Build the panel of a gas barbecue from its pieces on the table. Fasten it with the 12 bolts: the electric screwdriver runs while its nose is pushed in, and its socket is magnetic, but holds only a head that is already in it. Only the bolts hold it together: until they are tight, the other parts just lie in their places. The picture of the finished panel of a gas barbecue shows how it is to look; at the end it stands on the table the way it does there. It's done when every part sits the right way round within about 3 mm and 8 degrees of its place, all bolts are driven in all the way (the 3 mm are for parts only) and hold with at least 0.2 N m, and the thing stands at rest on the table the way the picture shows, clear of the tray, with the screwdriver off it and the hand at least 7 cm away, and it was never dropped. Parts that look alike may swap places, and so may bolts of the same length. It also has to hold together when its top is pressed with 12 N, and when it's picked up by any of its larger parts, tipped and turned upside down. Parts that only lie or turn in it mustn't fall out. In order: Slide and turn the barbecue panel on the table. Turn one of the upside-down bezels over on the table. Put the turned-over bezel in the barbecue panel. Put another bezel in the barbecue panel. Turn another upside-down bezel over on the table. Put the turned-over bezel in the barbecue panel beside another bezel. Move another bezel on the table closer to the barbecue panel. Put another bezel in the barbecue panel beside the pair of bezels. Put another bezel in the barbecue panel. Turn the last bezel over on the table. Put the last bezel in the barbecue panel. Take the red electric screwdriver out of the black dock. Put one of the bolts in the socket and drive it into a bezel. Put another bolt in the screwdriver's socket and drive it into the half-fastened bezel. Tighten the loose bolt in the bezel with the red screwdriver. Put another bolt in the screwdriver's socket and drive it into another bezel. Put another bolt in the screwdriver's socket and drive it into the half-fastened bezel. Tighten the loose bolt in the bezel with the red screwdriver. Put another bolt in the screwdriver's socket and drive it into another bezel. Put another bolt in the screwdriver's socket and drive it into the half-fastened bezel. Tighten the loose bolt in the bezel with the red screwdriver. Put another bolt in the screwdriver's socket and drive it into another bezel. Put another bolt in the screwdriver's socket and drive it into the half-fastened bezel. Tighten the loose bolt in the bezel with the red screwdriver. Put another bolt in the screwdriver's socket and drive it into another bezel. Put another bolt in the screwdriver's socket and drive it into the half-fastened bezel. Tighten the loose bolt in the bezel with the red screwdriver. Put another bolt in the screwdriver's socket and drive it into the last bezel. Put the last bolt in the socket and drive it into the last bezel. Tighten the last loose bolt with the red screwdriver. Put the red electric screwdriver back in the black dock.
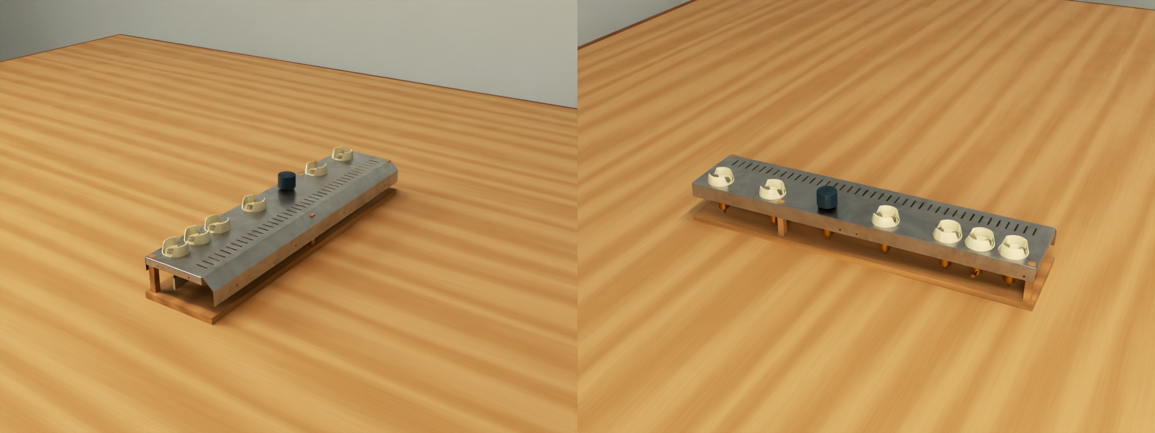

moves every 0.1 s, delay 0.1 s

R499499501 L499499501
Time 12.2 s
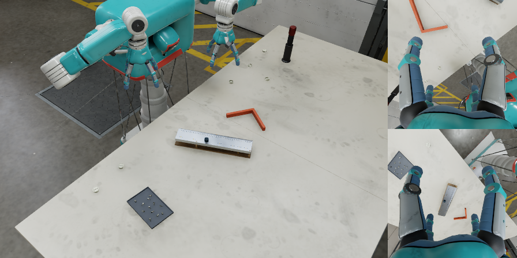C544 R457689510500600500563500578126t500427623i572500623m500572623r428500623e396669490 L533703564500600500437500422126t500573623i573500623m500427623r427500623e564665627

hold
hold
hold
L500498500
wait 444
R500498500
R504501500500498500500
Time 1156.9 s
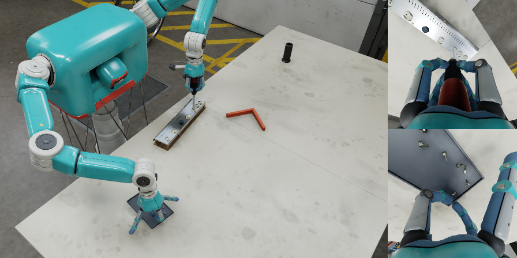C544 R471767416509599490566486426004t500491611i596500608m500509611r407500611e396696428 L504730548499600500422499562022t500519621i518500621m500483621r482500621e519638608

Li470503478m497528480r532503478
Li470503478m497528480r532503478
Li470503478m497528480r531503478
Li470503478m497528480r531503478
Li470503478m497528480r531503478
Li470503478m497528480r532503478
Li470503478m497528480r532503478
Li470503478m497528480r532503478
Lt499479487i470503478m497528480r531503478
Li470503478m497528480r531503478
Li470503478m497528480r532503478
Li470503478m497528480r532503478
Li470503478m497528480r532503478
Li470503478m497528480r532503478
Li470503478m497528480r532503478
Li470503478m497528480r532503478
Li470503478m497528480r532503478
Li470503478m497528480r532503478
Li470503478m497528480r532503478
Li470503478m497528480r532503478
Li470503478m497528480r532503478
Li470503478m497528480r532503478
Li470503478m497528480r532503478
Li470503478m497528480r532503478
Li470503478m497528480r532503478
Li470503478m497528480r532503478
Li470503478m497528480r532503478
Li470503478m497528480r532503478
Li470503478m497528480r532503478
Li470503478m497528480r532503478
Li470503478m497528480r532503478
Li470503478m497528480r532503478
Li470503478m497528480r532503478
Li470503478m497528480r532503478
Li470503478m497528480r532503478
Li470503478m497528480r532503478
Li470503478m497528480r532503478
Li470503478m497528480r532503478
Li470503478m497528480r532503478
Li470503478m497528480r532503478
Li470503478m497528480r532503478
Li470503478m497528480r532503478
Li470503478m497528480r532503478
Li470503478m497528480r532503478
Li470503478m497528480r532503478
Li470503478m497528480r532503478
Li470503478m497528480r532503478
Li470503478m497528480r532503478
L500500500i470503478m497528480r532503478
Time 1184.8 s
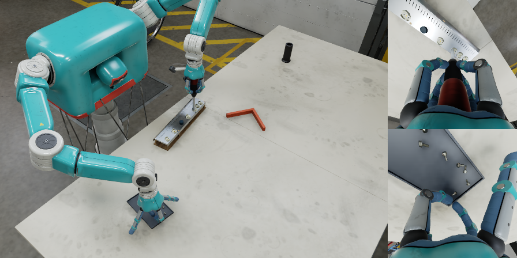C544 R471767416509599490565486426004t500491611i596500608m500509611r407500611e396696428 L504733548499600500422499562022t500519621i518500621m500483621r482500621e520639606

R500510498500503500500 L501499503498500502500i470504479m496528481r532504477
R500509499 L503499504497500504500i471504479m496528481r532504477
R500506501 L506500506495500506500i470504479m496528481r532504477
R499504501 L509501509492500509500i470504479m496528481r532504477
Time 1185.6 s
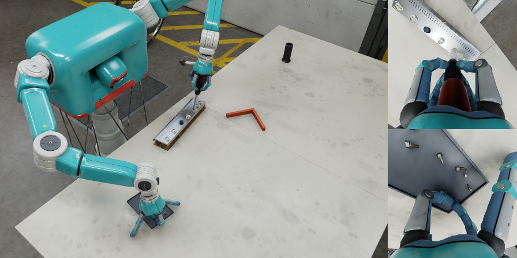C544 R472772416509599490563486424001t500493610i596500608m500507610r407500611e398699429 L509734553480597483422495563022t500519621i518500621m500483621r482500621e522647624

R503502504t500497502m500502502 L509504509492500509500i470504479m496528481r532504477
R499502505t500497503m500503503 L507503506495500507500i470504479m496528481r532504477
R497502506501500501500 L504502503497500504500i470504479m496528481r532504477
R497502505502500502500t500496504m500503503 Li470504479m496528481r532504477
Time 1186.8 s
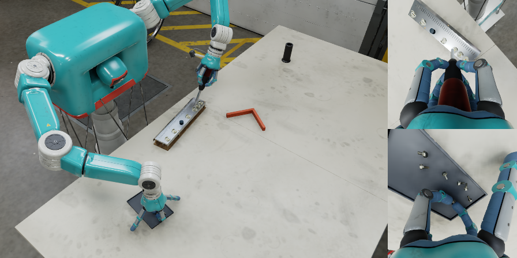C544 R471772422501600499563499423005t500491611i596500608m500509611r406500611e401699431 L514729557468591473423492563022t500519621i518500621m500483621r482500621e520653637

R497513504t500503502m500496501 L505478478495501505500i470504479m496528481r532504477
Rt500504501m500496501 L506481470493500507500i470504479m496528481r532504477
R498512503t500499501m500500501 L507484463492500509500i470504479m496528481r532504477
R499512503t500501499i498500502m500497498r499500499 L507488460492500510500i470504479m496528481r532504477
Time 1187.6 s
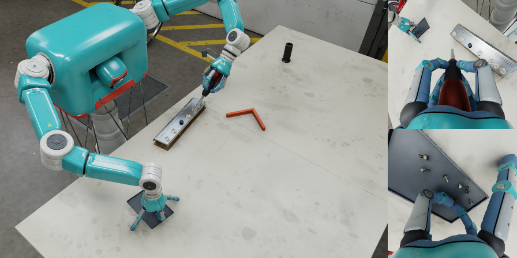C544 R471773423500600500563500423000t500494607i593500611m500506607r406500611e402700431 L518717528448573455426488566022t500519621i518500621m500483621r482500621e526656619

R501510504t500504500i495500504m500493498r505500504 L505499471494500507500i470504479m496528481r532504477
R501510505t500504499i495500504m500492497 L503499481496500505500i471504479m496528481r532504477
Ri495500504m500492496r505500504 L501499490t499479488i471504479m496528481r533504477
R500511504t500505498i495500504m500491495r506500504 L501498495499499501500t499479488i471504479m496528481r533504477
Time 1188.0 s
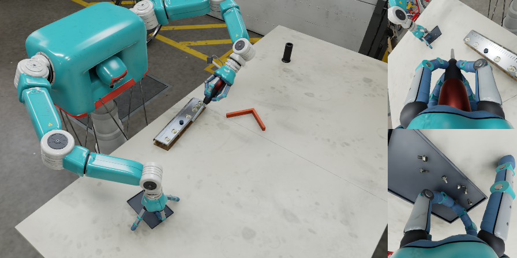C544 R472773423500600500563500423000t500494608i592500612m500506607r407500611e403700432 L519717517441564450427486567022t500519621i518500621m500483621r482500621e530665611

R501510504m500490495r506500505 Li471504479m496528481r533504477
R501508504t500506497m500490494r505500504 Li471504479m496528481r532504477
R500505504i494500505 Li471504479m496528481r533504477
R500503503r506500505 Li471504479m496528481r533504477
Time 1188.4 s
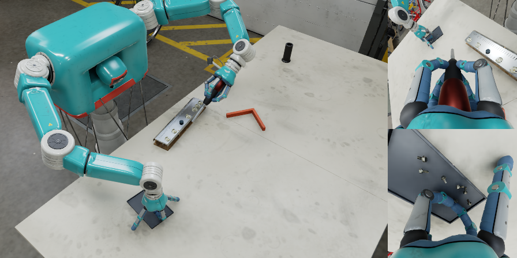C544 R472773423501600500563500423000t500494608i591500613m500506608r407500611e403700432 L520717516441563449427486567022t500519621i518500621m500483621r482500621e530666610

R500501503i494500504r507500505 Li471504479m496528481r533504477
R500498502r507500505 Li471504479m496528481r533504477
R500495502m500489492r507500505 Li471504479m496528481r533504477
R499491501 Li471504479m496528481r533504477
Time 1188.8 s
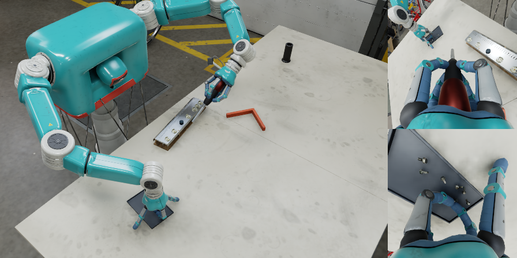C544 R472772423500600501563501423000t500494609i586500616m500506609r412500615e403699432 L520717516441563449427486567022t500519621i518500621m500483621r482500621e530666610

R498488501 Li471504479m496528481r533504477
R499486501 Li471504479m496528481r533504477
R500488501 Li471504479m496528481r533504477
R499493501 Li471504479m496528481r533504477
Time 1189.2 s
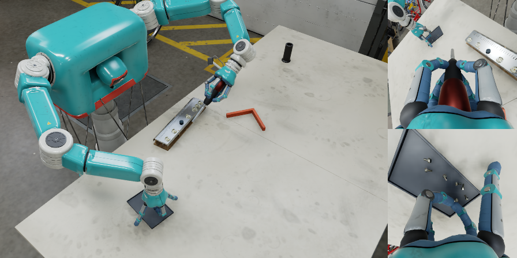C544 R472768424500600501563501423000t500494609i581500620m500506609r418500619e402697431 L520717516441563449427486567022t500519621i518500621m500483621r482500621e530666610

R499497500 Li471504479m496528481r533504477
R499498500 Li471504479m496528481r533504477
Li471504479m496528481r533504477
Li471504479m496528481r533504477
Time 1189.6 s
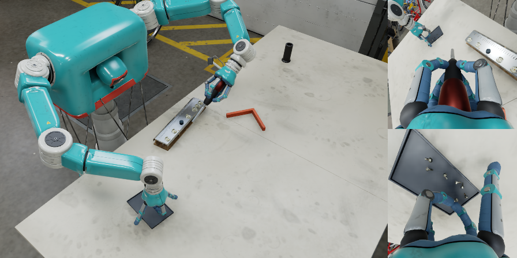C544 R472767424500600501563501423000t500494609i581500620m500506609r418500620e402696431 L520717516441563449427486567022t500519621i518500621m500483621r482500621e530666610

Li471504479m496528481r533504477
Li471504479m496528481r533504477
Lt499479487i471504479m496528481r533504476
Lt499479487i471504479m496528481r533504476
Li471504479m496528481r533504477
Li471504479m496528481r533504477
Li471504479m496528481r533504477
Li471504479m496528481r533504477
Lt499479487i471504479m496528481r533504476
Lt499479487i471504479m496528481r533504476
Lt499479487i471504479m496528481r533504476
Li471504479m496528481r533504477
Li471504479m496528481r533504477
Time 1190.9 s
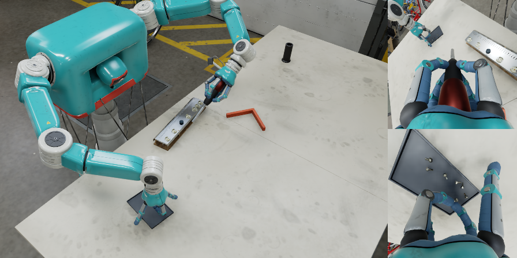C544 R472767424500600501563501423000t500494609i581500620m500506609r418500620e402696431 L520717516441563449427486567022t500519621i518500621m500483621r482500621e530666610

Lt499479487i471504479m496528481r533504476
Lt499479487i471504479m496528481r533504476
Lt499479487i471504479m496528481r533504476
Lt499479487i471504479m496528481r533504476
Lt499479487i471504479m496528481r533504476
Lt499479487i471504479m496528481r533504476
Lt499479487i471504479m496528481r533504476
Lt499479487i471504479m496528481r533504476
Lt499479487i471504479m496528481r533504476
Lt499479487i471504479m496528481r533504476
Lt499479487i471504479m496528481r533504476
Lt499479487i471504479m496528481r533504476
Lt499479487i471504479m496528481r533504476
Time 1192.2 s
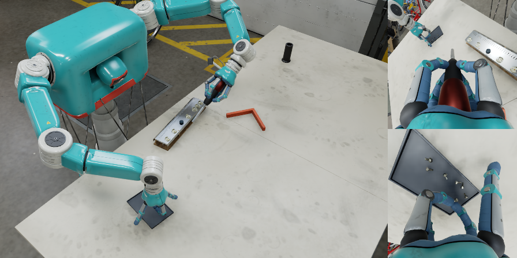C544 R472767424500600501563501423000t500494609i581500620m500506609r418500619e402696431 L520717516441563449427486567022t500519621i518500621m500483621r482500621e530666610

Lt499479487i471504479m496528481r533504476
Lt499479487i471504479m496528481r533504476
Lt499479487i471504479m496528481r533504476
Lt499479487i471504479m496528481r533504476
Lt499479487i471504479m496528481r533504476
Lt499479487i471504479m496528481r533504476
Lt499479487i471504479m496528481r533504476
Lt499479487i471504479m496528481r533504476
Lt499479487i471504479m496528481r533504476
Lt499479487i471504479m496528481r533504476
Lt499479487i471504479m496528481r533504476
Lt499479487i471504479m496528481r533504476
Lt499479487i471504479m496528481r533504476
Lt499479487i471504479m496528481r533504476
Lt499479487i471504479m496528481r533504476
Lt499479487i471504479m496528481r533504476
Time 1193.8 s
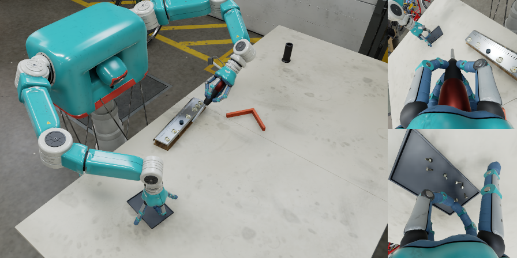C544 R472767424500600501563501423000t500494609i581500620m500506609r417500619e402696431 L520717516441563449427486567022t500519621i518500621m500483621r482500621e530666610

R500494503500500499500 Lt499479487i471504479m496528481r533504476e501505501
R501489506 L500498501t499479487i471504479m496528481r533504476
R503480511501501497500 Lt499479487i471504479m496528481r533504476
R504473517502502495500 L500497501t499479487i471504479m496528481r533504476e501506501
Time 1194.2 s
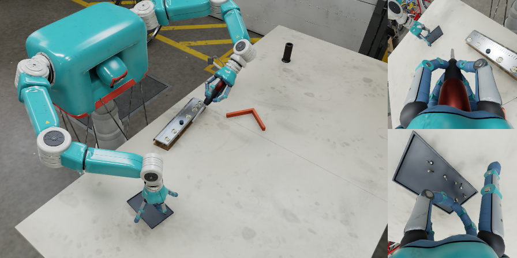C544 R473764425501600501563500423000t500494609i581500620m500506609r417500619e402695430 L520717516441563449427486567022t500519621i518500621m500483621r482500621e530667611

R505472525504502494500 L500497501t499479487i471504479m496528481r533504476
R506476533505503492500 Lt499479487i471504479m496528481r533504476
R508484538506504490500 L500497501t499479487i471504479m496528481r533504476
R509493542507504489500 Lt499479487i471504479m496528481r533504476
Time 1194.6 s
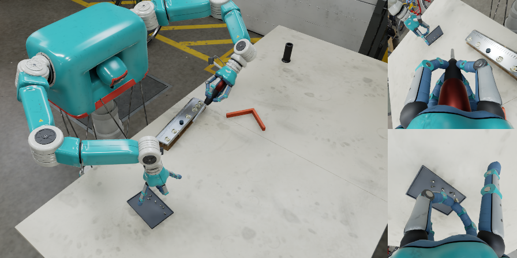C544 R476753437512599506560498420000t500494609i581500620m500506609r417500619e398691428 L520717516441563449427486567022t500519621i518500621m500483621r482500621e530669611

R511499545507504489500 L500498501t499479487i471504479m496528481r533504476
R511501547507504488500 Lt499479487i471504479m496528481r533504476
R511501548508504488500 L500498501t499479487i471504479m496528481r533504476
R511500548509504488500 Lt499479487i471504479m496528481r533504476
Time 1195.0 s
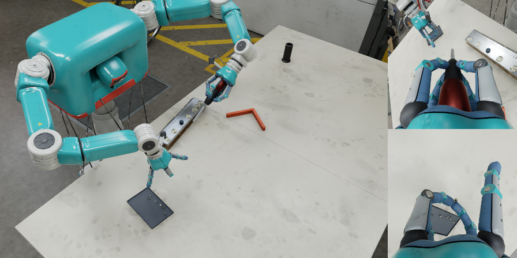C544 R481753457529594515554497416000t500494609i581500620m500506609r417500619e397695428 L521717516441563449427486567022t500519621i518500621m500483621r482500621e530669611

R511499549508503488500 Lt499479487i471504479m496528481r533504476
R510498549508503489500 L500498502t499479487i471504479m496528481r533504476
R509498544508503490500 Lt499479487i471504479m496528481r533504476
R508498538507503491500 Lt499479487i471504479m496528481r533504476
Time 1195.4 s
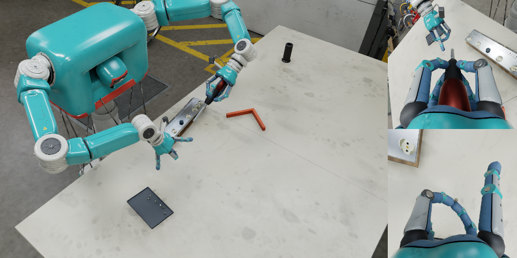C544 R487753479546585525549499413000t500494609i581500620m500506609r417500619e398702430 L521717517441563449427486567022t500519621i518500621m500483621r482500621e530669611

R505498528505502493500 L499500500t499479487i471504479m496528481r533504476
R503498517503501496500 L498503499t499479487i471504479m496528481r533504476
R501499508 L492509495t499479487i471504479m496528481r533504476
R500499503501500499500 L485515490t499479487i471504479m496528481r533504476
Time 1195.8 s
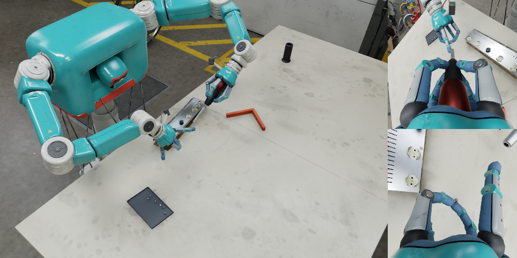C544 R489753489553580529547501412000t500494609i581500620m500506609r417500619e401708433 L520718516442563449427486567022t500519621i518500621m500483621r482500621e530669611

R499499501500500499500 L482518487t499479487i471504479m496528481r533504476
L483517487t499479487i471504479m496528481r533504476
L486512490t499479487i471504479m496528481r533504476
L491506493t499479487i471504479m496528481r533504476
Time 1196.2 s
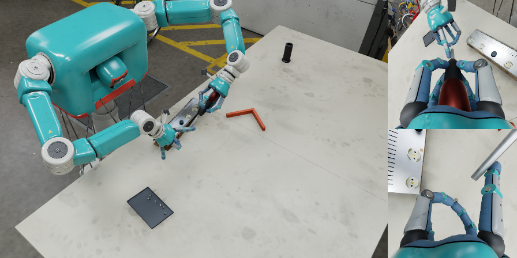C544 R489753490554579529547500412000t500494609i581500620m500506609r417500619e401708433 L513727510441563450427486567022t500519621i518500621m500483621r482500621e531673607

L496502497t499479487i471504479m496528481r533504476
Lt499479487i471504479m496528481r533504476
L499498501t499479487i471504479m496528481r533504476
Lt499479487i471504479m496528481r533504476
Lt499479487i471504479m496528481r533504476
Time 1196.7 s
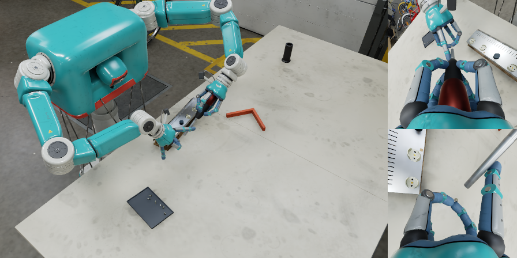C544 R489753489554579529547500412000t500494609i582500620m500506609r417500619e401708433 L512728509441563449427486567022t500519621i518500621m500483621r482500621e531674605

Lt499479487i471504479m496527481r533504476
Lt499479487i471504479m496527481r533504476
Lt499479487i471504479m496528481r533504476
Lt499479487i471504479m496528481r533504476
Lt499479487i471504479m496528481r533504476
Lt499479487i471504479m496527481r533504476
Lt499479487i471504479m496527481r533504476
Lt499479487i471504479m496528481r533504476
Lt499479487i471504479m496528481r533504476
Lt499479487i471504479m496527481r533504476
Lt499479487i471504479m496527481r533504476
Lt499479487i471504479m496527481r533504476
Lt499479487i471504479m496528481r533504476
Lt499479487i471504479m496528481r533504476
Rm500489491 Lt499479487i471504479m496527481r533504476
Lt499479487i471504479m496527481r533504476
Lt499479487i471504479m496527481r533504476
Lt499479487i471504479m496527481r533504476
Lt499479487i471504479m496527481r533504476
Lt499479487i471504479m496527481r533504476
Lt499479487i471504479m496527481r533504476
Lt499479487i471504479m496527481r533504476
Lt499479487i471504479m496527481r533504476
Lt499479487i471504479m496527481r533504476
Lt499479487i471504479m496527481r533504476
Lt499479487i471504479m496527481r533504476
Lt499479487i471504479m496527481r533504476
Lt499479487i471504479m496527481r533504476
Lt499479487i471504479m496527481r533504476
Lt499479487i471505479m496527481r533504476
Lt499479487i471505479m496527481r533504476
Lt499479487i471505479m496527481r533504476
Lt499479487i471505479m496527481r533504476
Lt499479487i471505479m496527481r533504476
Lt499479487i471505479m496527481r533504476
Lt499479487i471505479m496527481r533504476
Lt499479487i471505479m496527481r533504476
Lt499479487i471505479m496527481r533504476
Lt499479487i471505479m496527481r533504476
Lt499479487i471505479m496527481r533504476
Lt499479487i471505479m496527481r533504476
Lt499479487i471505479m496527481r533504476
Li471505480m496527481r533504476
Li471505480m496527481r533504476
Lt499479487i471505479m496527481r533504476
Lt499479487i471505479m496527481r533504476
Li471505480m496527481r533504476
Li471505480m496527481r533504476
Li471505480m496527481r533504476
Lt499479487i471505479m496527481r533504476
Li471505480m496527481r533504476
Li471505480m496527481r533504476
Li471505480m496527481r533504476
Lt499479488i471505480m496527481r533504476
Lt499479488i471505480m496527481r533504476
Lt499479487i471505479m496527481r533504476
Lt499479487i471505479m496527481r533504476
Li471505480m496527481r533504476
Li471505480m496527481r533504476
Li471505480m496527481r533504476
Li471505480m496527481r533504476
Lt499479488i471505480m496527481r533504476
Lt499479488i471505480m496527481r533504476
L498499499i471505480m496527481r533504476
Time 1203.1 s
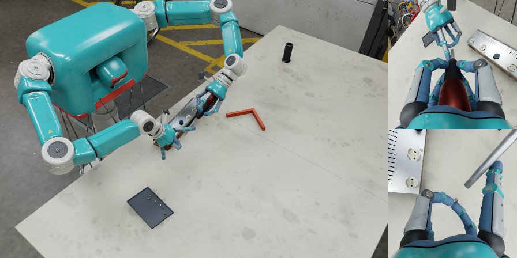C544 R489753489554579529547500412000t500494609i583500619m500506609r417500619e401708433 L512728509441563449427486567022t500519621i518500621m500483621r482500621e531674605

L496500497t499479487i471505479m496527481r533504475
L493502495t499479487i471505479m496527481r533504475
L492503494i471505480m496527481r533504476
L493503494i471505480m496527481r533504476
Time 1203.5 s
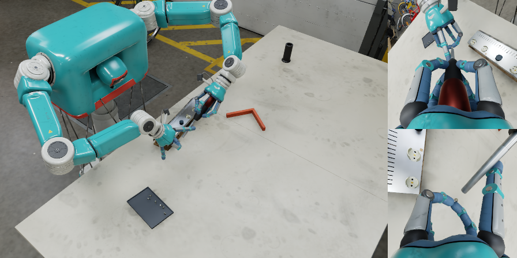C544 R489753489554579529547500412000t500494609i583500619m500506609r417500619e401708433 L510729507441563449427486567022t500519621i518500621m500483621r482500621e531675603

L495502496i471505480m496527481r533504476e499499494
R499498500e501500499 L497500498t499479487i471505479m496527481r533504475
Lt499479487i471505479m496527481r533504475e500499498
L499500501t499479487i471505479m496527481r533504475
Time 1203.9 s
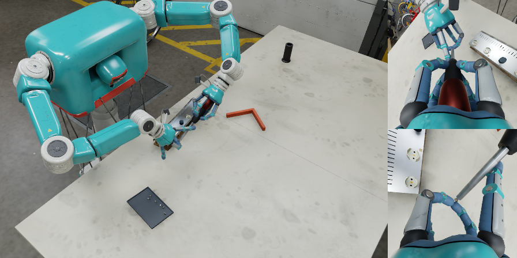C544 R489753489554579529547500412000t500494609i583500619m500506609r417500619e400707434 L508731505441563449427486567022t500519621i518500621m500483621r482500621e531675601

L500495500499500499500i471505480m496527481r533504476
Li471505480m496527481r533504476
Lt499479487i471505479m496527481r533504475
Lt499479487i471505479m496527481r533504475
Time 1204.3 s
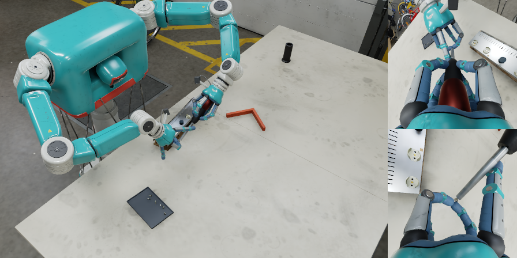C544 R489753489554579529547500412000t500494609i583500619m500506609r417500619e400708433 L508731505442563449427486567022t500519621i518500621m500483621r482500621e531675601

Lt499479487i471505479m496527481r533504475
Lt499479487i471505479m496527481r533504475
Lt499479487i471505479m496527481r533504475
Lt499479487i471505479m496527481r533504475
Lt499479487i471505479m496527481r533504475
Lt499479487i471505479m496527481r533504475
Lt499479487i471505479m496527481r533504475
Lt499479487i471505479m496527481r533504475
Lt499479487i471505479m496527481r533504475
Lt499479487i471505479m496527481r533504475
Lt499479487i471505479m496527481r533504475
L498498500t499479487i471505479m496527481r533504475
L497499500t499479487i471505479m496527481r533504475
L496500499t499479487i471505479m496527481r533504475
